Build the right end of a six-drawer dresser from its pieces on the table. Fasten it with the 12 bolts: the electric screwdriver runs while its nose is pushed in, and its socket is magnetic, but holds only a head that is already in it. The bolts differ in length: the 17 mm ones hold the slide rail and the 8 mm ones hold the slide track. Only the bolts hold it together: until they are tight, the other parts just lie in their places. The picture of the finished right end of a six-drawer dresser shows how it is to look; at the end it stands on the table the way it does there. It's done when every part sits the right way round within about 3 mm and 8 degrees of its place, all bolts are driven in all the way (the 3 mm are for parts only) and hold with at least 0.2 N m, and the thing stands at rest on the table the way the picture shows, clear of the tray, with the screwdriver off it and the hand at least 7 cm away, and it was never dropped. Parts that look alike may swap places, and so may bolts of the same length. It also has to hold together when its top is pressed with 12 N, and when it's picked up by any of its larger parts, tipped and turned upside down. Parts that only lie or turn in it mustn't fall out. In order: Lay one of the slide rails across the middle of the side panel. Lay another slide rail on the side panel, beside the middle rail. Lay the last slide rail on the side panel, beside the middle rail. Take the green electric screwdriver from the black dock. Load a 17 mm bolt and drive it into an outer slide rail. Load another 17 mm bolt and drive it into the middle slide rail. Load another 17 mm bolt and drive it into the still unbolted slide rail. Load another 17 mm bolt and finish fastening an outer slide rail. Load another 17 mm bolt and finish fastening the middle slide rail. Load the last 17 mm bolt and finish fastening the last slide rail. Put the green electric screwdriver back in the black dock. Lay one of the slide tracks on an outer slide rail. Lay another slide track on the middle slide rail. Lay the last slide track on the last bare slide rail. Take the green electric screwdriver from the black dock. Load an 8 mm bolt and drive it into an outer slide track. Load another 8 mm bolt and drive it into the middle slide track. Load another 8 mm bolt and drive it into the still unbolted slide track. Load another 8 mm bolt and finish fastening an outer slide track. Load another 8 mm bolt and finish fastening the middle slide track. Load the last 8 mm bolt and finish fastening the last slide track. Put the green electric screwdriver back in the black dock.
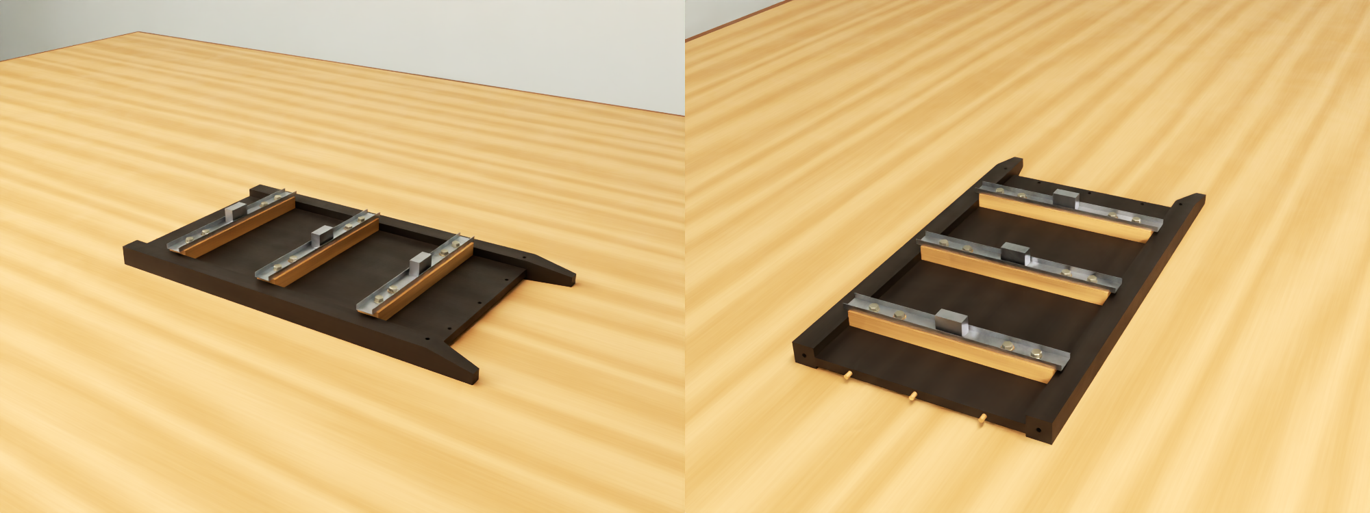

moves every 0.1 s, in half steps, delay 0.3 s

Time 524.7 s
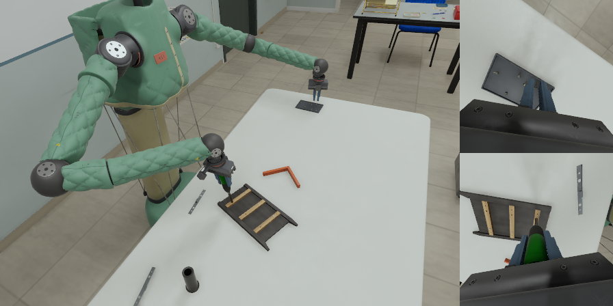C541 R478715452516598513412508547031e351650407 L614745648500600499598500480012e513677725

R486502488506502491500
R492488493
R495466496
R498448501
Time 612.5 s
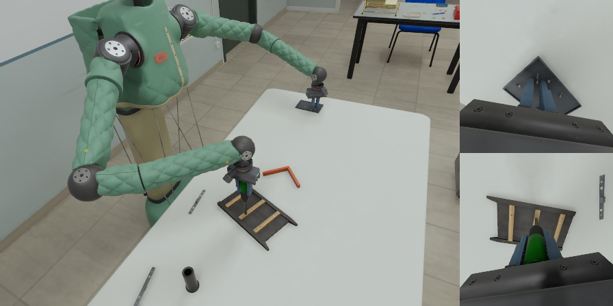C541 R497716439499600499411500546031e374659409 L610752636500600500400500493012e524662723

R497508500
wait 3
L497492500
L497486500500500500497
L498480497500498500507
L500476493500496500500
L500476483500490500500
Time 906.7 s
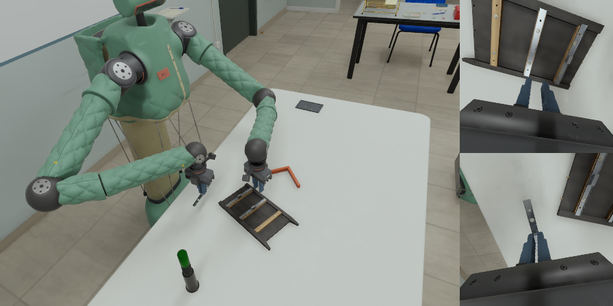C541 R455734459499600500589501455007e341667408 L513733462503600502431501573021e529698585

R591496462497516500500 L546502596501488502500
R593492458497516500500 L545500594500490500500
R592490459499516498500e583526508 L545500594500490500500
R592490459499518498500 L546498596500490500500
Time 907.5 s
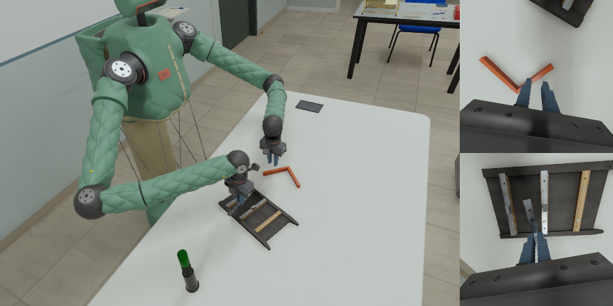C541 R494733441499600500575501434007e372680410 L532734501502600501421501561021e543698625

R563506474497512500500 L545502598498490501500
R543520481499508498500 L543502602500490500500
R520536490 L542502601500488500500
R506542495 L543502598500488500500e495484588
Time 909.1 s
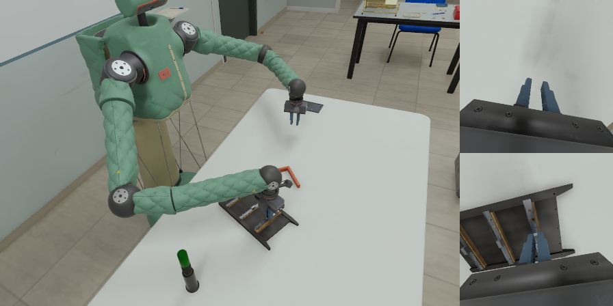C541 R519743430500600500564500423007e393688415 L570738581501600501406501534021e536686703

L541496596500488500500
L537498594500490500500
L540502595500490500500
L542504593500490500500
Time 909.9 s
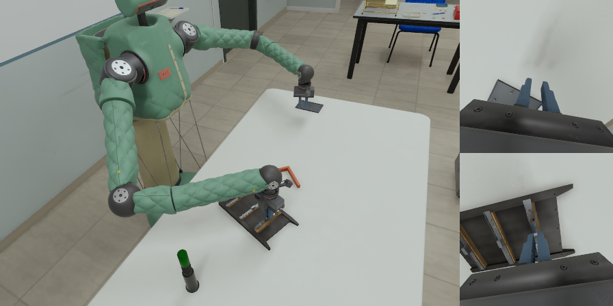C541 R519743430500600499564500423007e393688415 L588739620500600500402500519021e523672729

L507530512
L503520500
hold
R497498500
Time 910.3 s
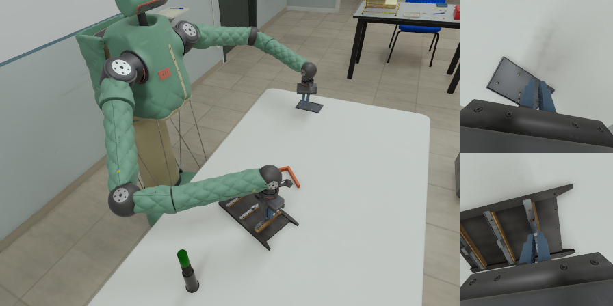C541 R519743430500600499564500423007e393688415 L595744634499600500401499514011e520669734

hold
hold
hold
hold
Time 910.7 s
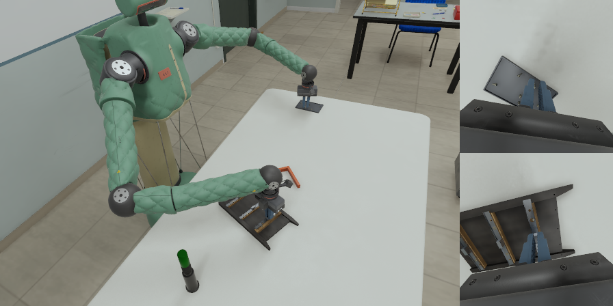C541 R520743430500600499564500423007e393688415 L595747634500600500401500514011e520670734

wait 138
R496504495
R495510494501502502500
R495512494
R496512498
R497510500
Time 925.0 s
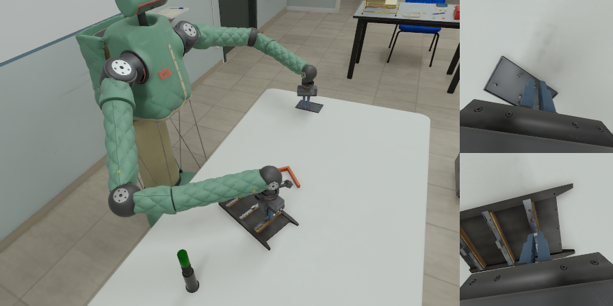C541 R519744430499600499564500423007e393688415 L595747634500600500401500514011e520670734

R497508500
R496506498
R495504496
R499504498
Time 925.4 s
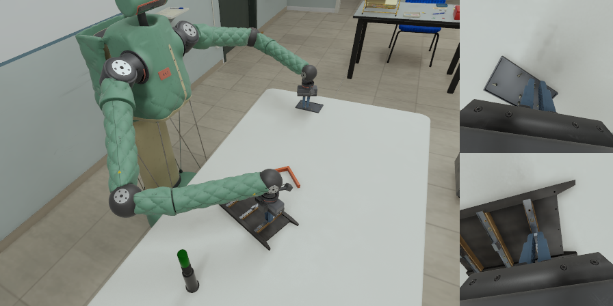C541 R519746429499600500564501423007e393689416 L595747634500600500401500514011e520670734

R501504502
R500502500
R495502496
R496502498
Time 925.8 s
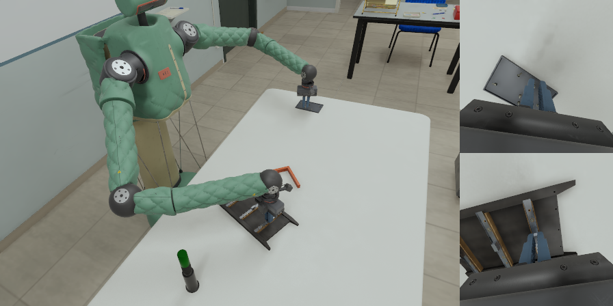C541 R519747429499600500564501423007e393690416 L595746634500600500401500514011e520670734

R500502503
R498502501 L497496500
R493500498
R494500499
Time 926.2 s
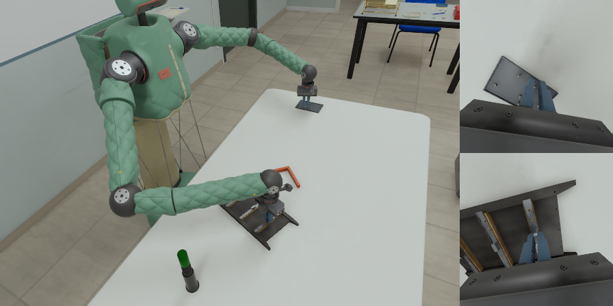C541 R519747429499600500564501423007e393690416 L595747634500600500401500514011e520671734

R500502503
R497502502
R493502500
R494500499
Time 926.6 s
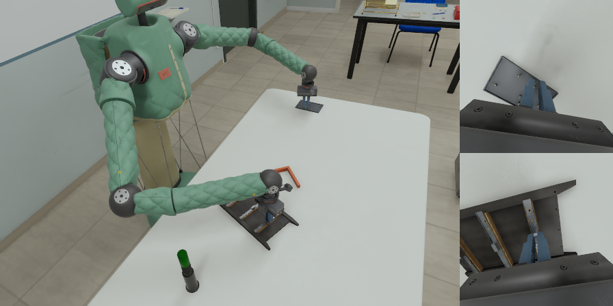C541 R519747429499600500564501423007e393690416 L595747634500600500401500514011e520671734

R500500500
hold
R498502501
R497502500
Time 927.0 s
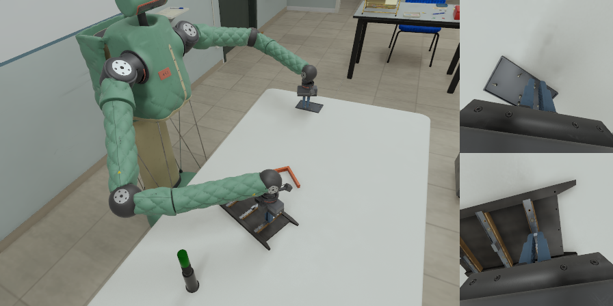C541 R519747429499600500564501423007e393690416 L595747634500600500401500514011e520671734

hold
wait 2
Re513634578
hold
hold
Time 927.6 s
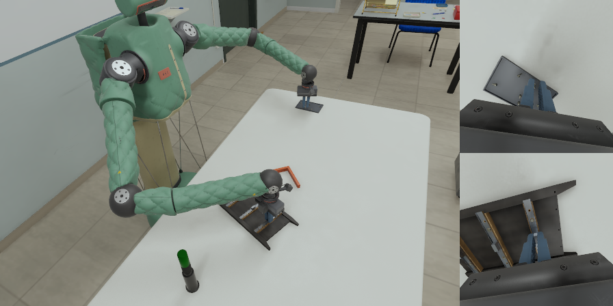C541 R519747429499600500564501423007e393690416 L595747634500600500401500514011e520671734

hold
hold
hold
hold
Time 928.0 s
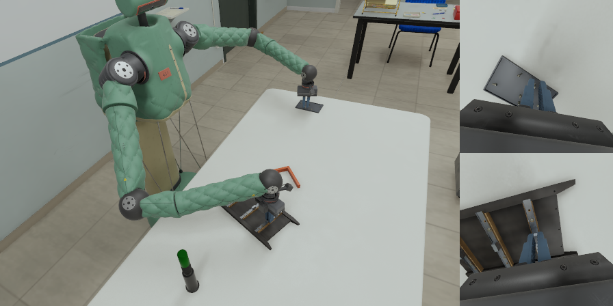C541 R520747429499600500564500423007e394706425 L595747634500600500401500514011e520671734

hold
hold
hold
hold
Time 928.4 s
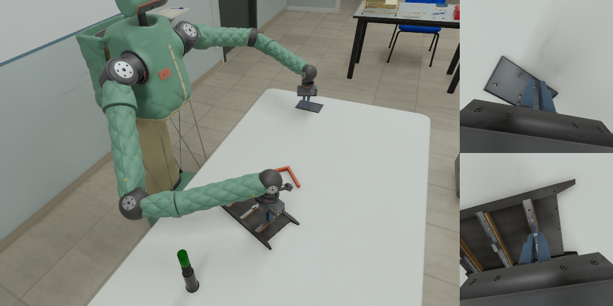C541 R520747429500600500564500423007e394706425 L595747634500600500401500514011e520671734

hold
hold
hold
hold
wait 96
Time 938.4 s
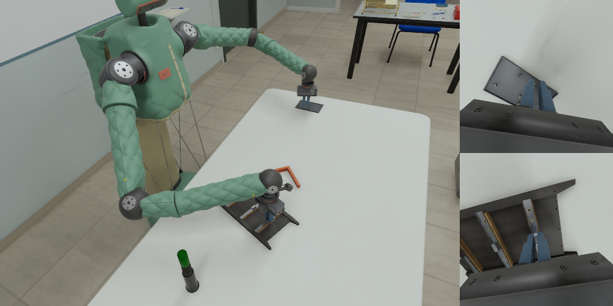C541 R519747429499600500564500423007e394706425 L595747634500600500401500514011e520671734

hold
hold
hold
hold
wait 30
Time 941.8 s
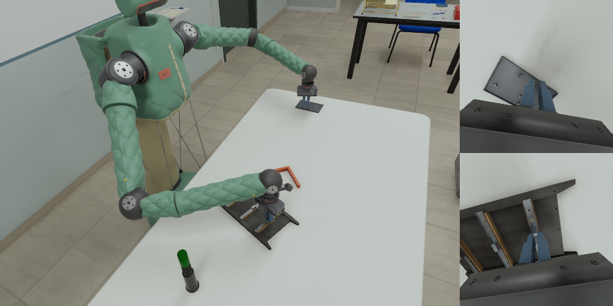C541 R519747429499600500564500423007e394706425 L595747634500600500401500514011e520671734

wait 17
R496502498500500500500
R498502497
R500500497
R503500500
R504502502
R498502497
R495500496
R498500501
hold
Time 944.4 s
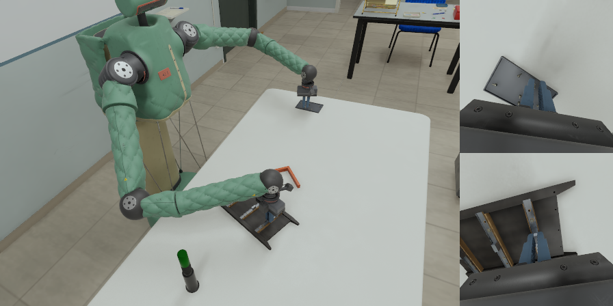C541 R520747429499600500564501423007e395706426 L595747634500600500401500514011e520671734

R496502498
R493500498
R498500501
hold
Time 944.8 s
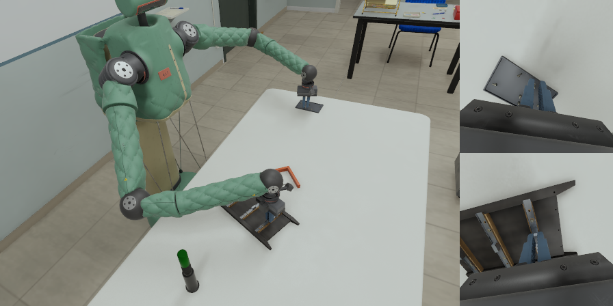C541 R520747430499600500564500423007e395707426 L595747634500600500401500514011e520671734

R496500501
R493500498
R496500498500500500500
R500500500
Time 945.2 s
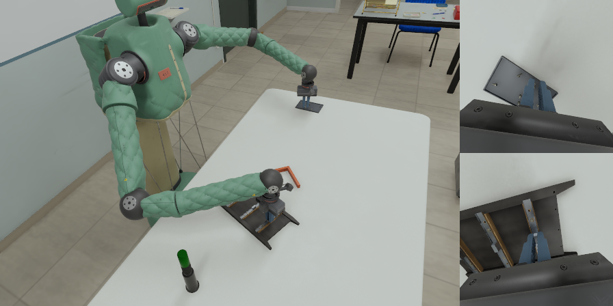C541 R520747430499600500564500423007e395707426 L595747634500600500401500514011e520671734

hold
R497502500
hold
hold
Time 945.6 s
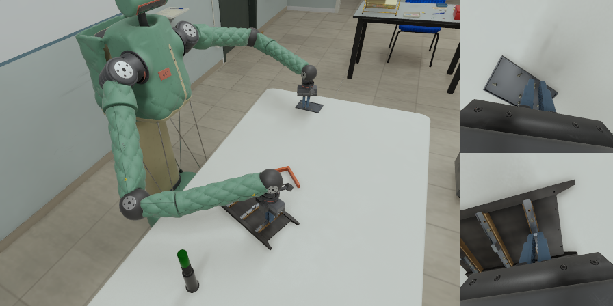C541 R520747430499600500564500423007e394707426 L595747634500600500401500514011e520671734

hold
hold
Re526590575
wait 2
R498500497
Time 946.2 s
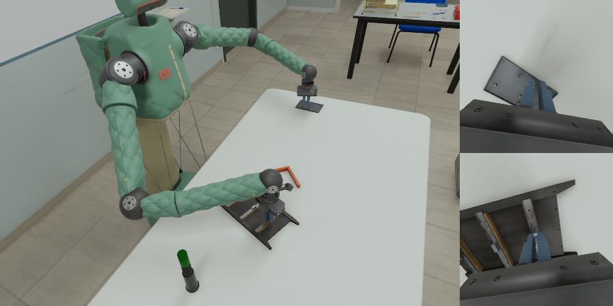C541 R520747430499600500564500423007e394707426 L595747634500600500401500514011e520671734

hold
hold
hold
hold
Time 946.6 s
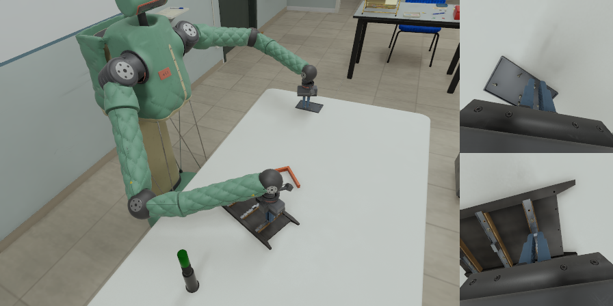C541 R520747430500600500564500423007e396718435 L595747634500600500401500514011e520671734

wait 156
R498500497
hold
R501502502
R504502502500502500500
R499500498
R494500495
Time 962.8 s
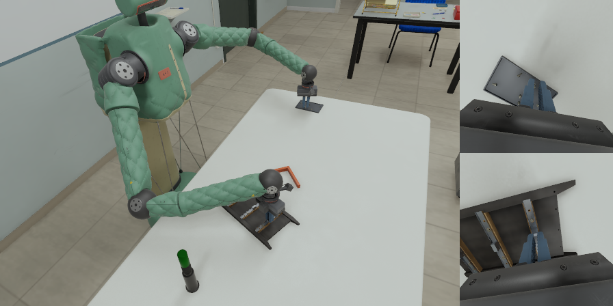C541 R520747430499600500564500423007e396718435 L595747634500600500401500514011e520671734

R497502500
R500502503
R497500500
R493500498
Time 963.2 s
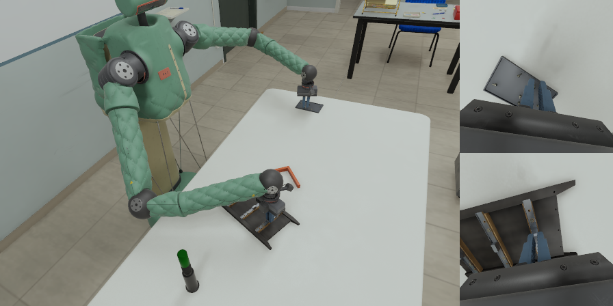C541 R520747430499600500564501423007e397718435 L595747634500600500401500514011e520671734

R496500501
R501502504
R498500501
R493500498
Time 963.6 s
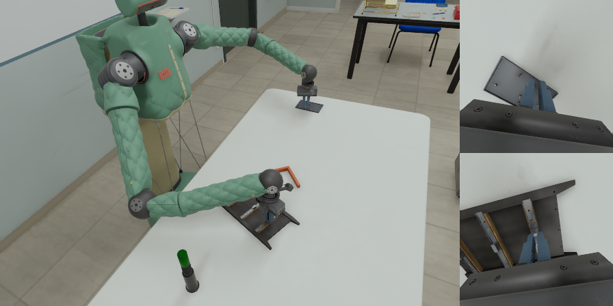C541 R520747430500600500564500423007e396718435 L595747634500600500401500514011e520671734

R496500498
R500502500
hold
R499500498
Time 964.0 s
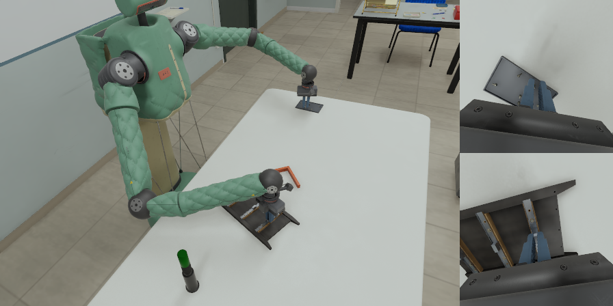C541 R520747430499600500564500423007e396718435 L595747634500600500401500514011e520671734

hold
hold
hold
hold
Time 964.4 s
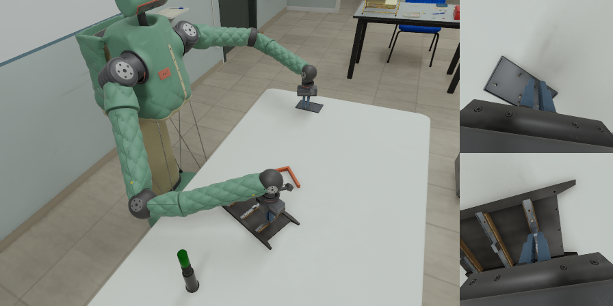C541 R520747430499600500564501423007e397718435 L595747634500600500401500514011e520671734

Re537578584
hold
hold
hold
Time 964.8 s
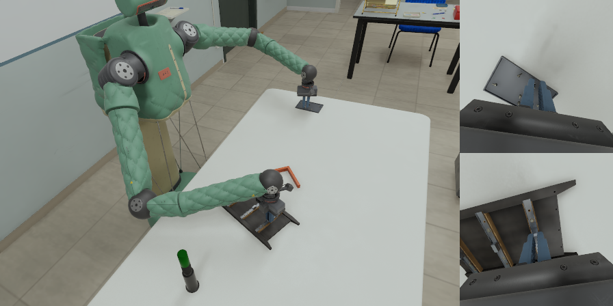C541 R520747429499600500564500423007e397718435 L595747634500600500401500514011e520671734

hold
hold
hold
hold
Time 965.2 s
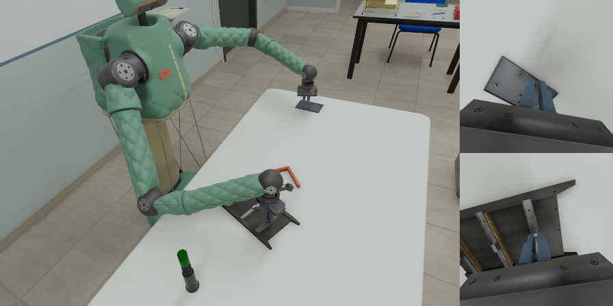C541 R520747430500600500563500423007e400728445 L595747634500600500401500514011e520671734

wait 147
R498500497
R499500498
R504500502500500500500
R500500500
R495500496
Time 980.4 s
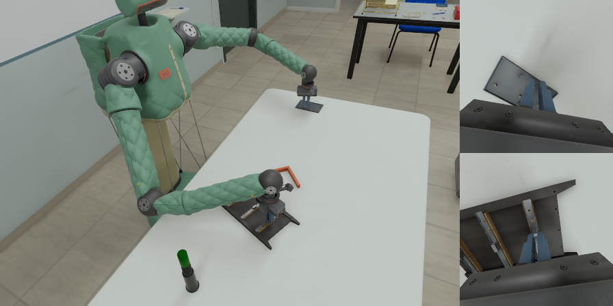C541 R520747430500600501564501423007e400728445 L595747634500600500401500514011e520671734

R495502496
R500500503
R500500503
R493500498
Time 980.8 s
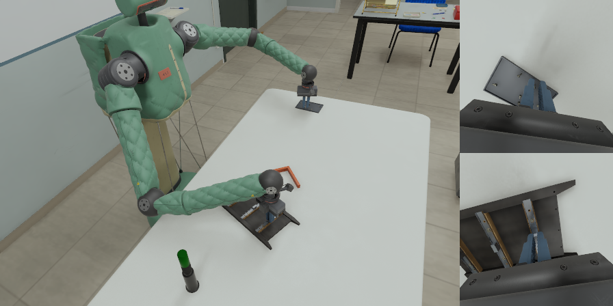C541 R520747429500600501564501423007e400728445 L595747634500600500401500514011e520671734

R493502498
R500500503
R500500503
R494500499
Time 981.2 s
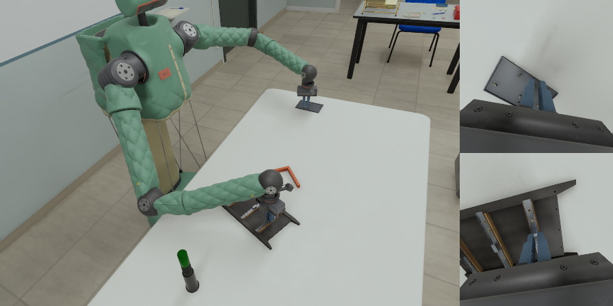C541 R520747430500600500564500423007e400728445 L595747634500600500401500514011e520671734

R495500496
R500500500
hold
R500502500
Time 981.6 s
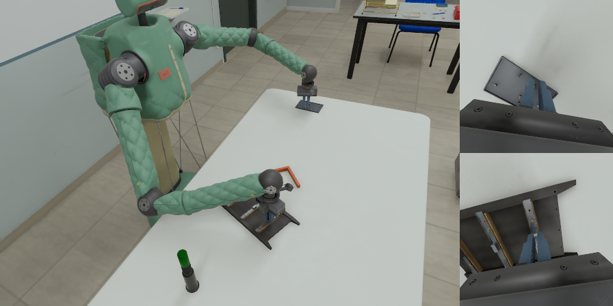C541 R520747430500600500564500423007e400728445 L595747634500600500401500514011e520671734

hold
hold
R497500500
hold
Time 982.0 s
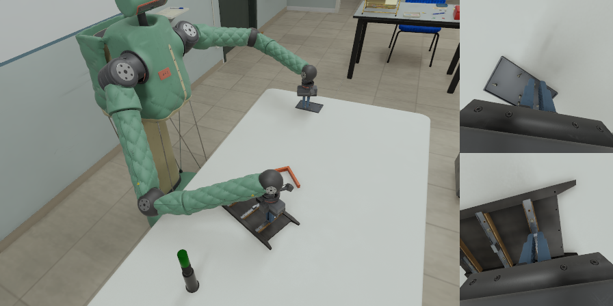C541 R520747430500600501564501423007e400728446 L595747634500600500401500514011e520671734

hold
Re549562593
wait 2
R496498488
hold
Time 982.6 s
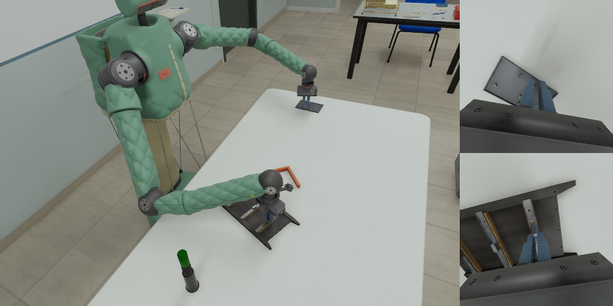C541 R520747429500600500564500423007e402732450 L595746634500600500401500514011e520671734

hold
hold
hold
hold
